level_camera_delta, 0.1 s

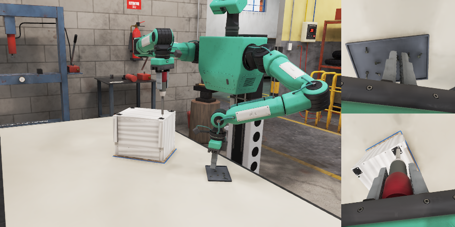R -31 207 1346, 1 100 0, -56 1 -83, 36. L 193 527 1240, -7 100 2, 31 1 95, 7. Base. Camera 559, 0 24 97, 100 -2 0

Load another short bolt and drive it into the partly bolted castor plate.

R500499500500500500491 L500500500500500500502 B500500500
